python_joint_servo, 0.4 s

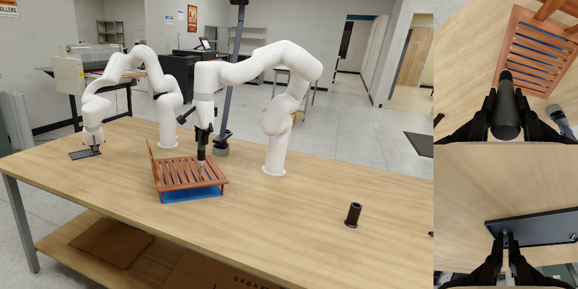R joints 86 -27 -119 136 -62 53 -37, 364 -602 32, -24 -29 -93, 78 -63 0, 8. L joints -72 17 109 114 -17 72 13, 456 104 274, 1 -1 -100, -50 -87 0, 32. Camera 1315 540 646, -85 -37 -38, -42 91 5
right.servo_j([1.507, -0.472, -2.075, 2.369, -1.087, 0.934, -0.645])
right.gripper.move(0.008)
left.servo_j([-1.257, 0.292, 1.903, 1.991, -0.291, 1.248, 0.227])
left.gripper.move(0.032)

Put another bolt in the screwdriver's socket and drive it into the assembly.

right.servo_j([1.509, -0.475, -2.078, 2.369, -1.089, 0.934, -0.644])
right.gripper.move(0.009)
left.servo_j([-1.261, 0.292, 1.912, 1.998, -0.299, 1.244, 0.236])
left.gripper.move(0.000)
